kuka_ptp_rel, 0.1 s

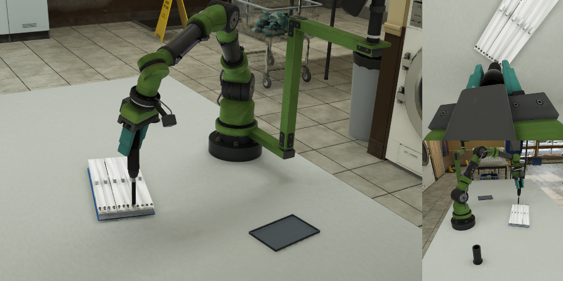R joints -43 33 -14 75 -37 87 69, 445 218 950, 16 -27 -95, -86 -50 -1, 37. Camera 950 1445 1538, -47 -79 -40, -87 50 3

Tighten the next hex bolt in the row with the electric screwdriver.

GRIP(0.0)
